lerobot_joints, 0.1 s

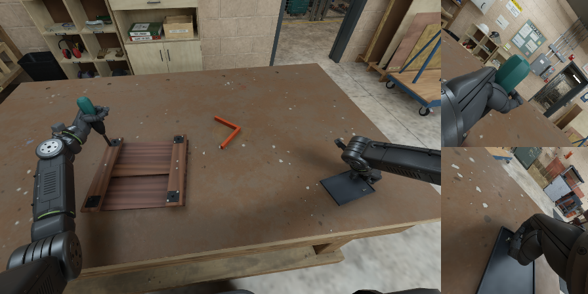R joints 74 71 -108 90 48 -75 126, 439 -523 2, -1 0 -100, 3 -100 0, 0, tips 15 34 89, 16 45 91, 6 37 56, -9 35 49, -18 34 45. L joints 33 18 10 61 96 -41 3, 700 296 185, 50 -87 -1, -86 -50 -9, 0, tips 12 -37 97, 18 -23 94, 6 -33 65, -8 -32 64, -19 -31 62. Torso joints 689. Base. Camera 128 -12 596, 65 -8 -75, -12 -99 0
{"right_j1.pos": 73.6, "right_j2.pos": 70.6, "right_j3.pos": -108.4, "right_j4.pos": 90.1, "right_j5.pos": 47.8, "right_j6.pos": -74.7, "right_j7.pos": 125.9, "right_grip.pos": 0, "right_thumb_x.pos": 14.6, "right_thumb_y.pos": 34.3, "right_thumb_z.pos": 89.0, "right_index_x.pos": 15.8, "right_index_y.pos": 45.4, "right_index_z.pos": 90.5, "right_middle_x.pos": 5.6, "right_middle_y.pos": 36.7, "right_middle_z.pos": 55.9, "right_ring_x.pos": -8.7, "right_ring_y.pos": 35.0, "right_ring_z.pos": 49.4, "right_little_x.pos": -18.1, "right_little_y.pos": 34.1, "right_little_z.pos": 45.2, "left_j1.pos": 32.7, "left_j2.pos": 17.9, "left_j3.pos": 10.3, "left_j4.pos": 60.9, "left_j5.pos": 95.5, "left_j6.pos": -40.7, "left_j7.pos": 2.5, "left_grip.pos": 0, "left_thumb_x.pos": 11.6, "left_thumb_y.pos": -37.4, "left_thumb_z.pos": 96.6, "left_index_x.pos": 18.1, "left_index_y.pos": -22.6, "left_index_z.pos": 94.3, "left_middle_x.pos": 5.6, "left_middle_y.pos": -33.3, "left_middle_z.pos": 64.5, "left_ring_x.pos": -8.3, "left_ring_y.pos": -32.0, "left_ring_z.pos": 63.6, "left_little_x.pos": -18.9, "left_little_y.pos": -31.2, "left_little_z.pos": 62.5, "t1.pos": 688.9, "forward.pos": 0.0, "left.pos": 0.0, "turn_left.pos": 0.0}

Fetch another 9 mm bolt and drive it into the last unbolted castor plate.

{"right_j1.pos": 73.7, "right_j2.pos": 70.4, "right_j3.pos": -108.4, "right_j4.pos": 89.9, "right_j5.pos": 47.9, "right_j6.pos": -74.7, "right_j7.pos": 125.7, "right_grip.pos": 0, "right_thumb_x.pos": 14.6, "right_thumb_y.pos": 34.6, "right_thumb_z.pos": 88.6, "right_index_x.pos": 15.8, "right_index_y.pos": 43.6, "right_index_z.pos": 90.3, "right_middle_x.pos": 5.5, "right_middle_y.pos": 36.7, "right_middle_z.pos": 55.8, "right_ring_x.pos": -8.9, "right_ring_y.pos": 35.2, "right_ring_z.pos": 49.2, "right_little_x.pos": -17.7, "right_little_y.pos": 33.3, "right_little_z.pos": 45.9, "left_j1.pos": 32.7, "left_j2.pos": 17.4, "left_j3.pos": 11.0, "left_j4.pos": 59.8, "left_j5.pos": 96.5, "left_j6.pos": -41.1, "left_j7.pos": 1.2, "left_grip.pos": 0, "left_thumb_x.pos": 22.4, "left_thumb_y.pos": -56.2, "left_thumb_z.pos": 87.8, "left_index_x.pos": 21.1, "left_index_y.pos": -5.7, "left_index_z.pos": 79.3, "left_middle_x.pos": 5.8, "left_middle_y.pos": -34.2, "left_middle_z.pos": 59.0, "left_ring_x.pos": -8.7, "left_ring_y.pos": -33.9, "left_ring_z.pos": 55.0, "left_little_x.pos": -18.0, "left_little_y.pos": -33.2, "left_little_z.pos": 50.2, "t1.pos": 688.4, "forward.pos": 0.0, "left.pos": -0.1, "turn_left.pos": 0.0}
